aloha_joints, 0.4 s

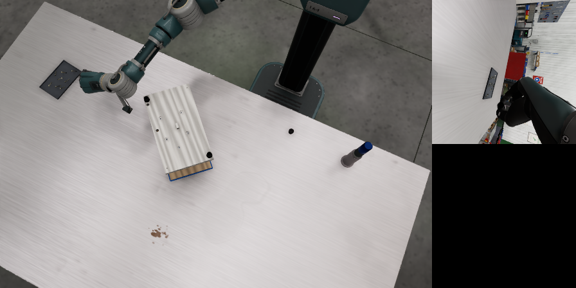R joints 59 45 -56 39 6 -74 28, 565 -656 117, -54 -58 -61, 74 -68 0, 5, tips 15 32 124, 16 59 125, 7 45 63, -10 43 56, -22 42 51. Torso joints 695. Base. Camera 943 26 1310, -28 -13 -95, -44 90 1
[1.026, 0.793, -0.981, 0.675, 0.110, -1.293, 0.495, 0.06, 0.015, 0.032, 0.124, 0.016, 0.059, 0.125, 0.007, 0.045, 0.063, -0.010, 0.043, 0.056, -0.022, 0.042, 0.051, 0.695, 0.000, 0.000, 0.000]

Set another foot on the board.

[1.008, 0.899, -0.865, 0.970, 0.284, -1.451, 0.423, 0.00, 0.016, 0.040, 0.122, 0.017, 0.052, 0.123, 0.007, 0.045, 0.063, -0.010, 0.043, 0.056, -0.021, 0.042, 0.051, 0.695, 0.000, 0.000, 0.000]
